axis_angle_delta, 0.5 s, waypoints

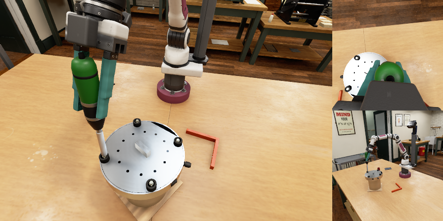R 517 -114 348, 43 -13 -89, -23 -97 3, 35. Camera 715 33 552, -72 -6 -69, -13 99 5

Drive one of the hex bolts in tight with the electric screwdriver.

position: 0.1 0.0 -0.6; gripper: 2.5
